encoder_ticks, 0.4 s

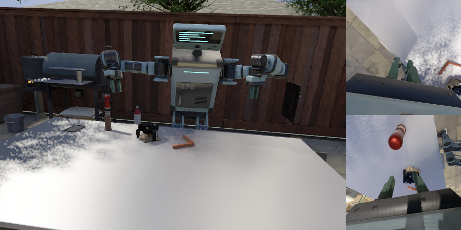R joints 120 97 -78 111 -76 89 130, 392 -493 264, 21 22 -95, -90 41 -10, 47. L joints 128 67 -85 118 101 -102 84, 423 323 273, 0 0 -100, 52 -86 0, 22. Torso joints 408. Base. Camera 1756 -139 522, -96 0 -28, -2 100 5
3414,3148,1156,3310,1186,3060,3523,47,3501,2805,1086,3394,3202,893,3008,22,408,0,0,2048

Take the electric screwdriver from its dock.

3407,3102,1202,3235,1079,3267,3377,53,3506,2804,1088,3395,3206,888,3010,22,404,0,0,2048
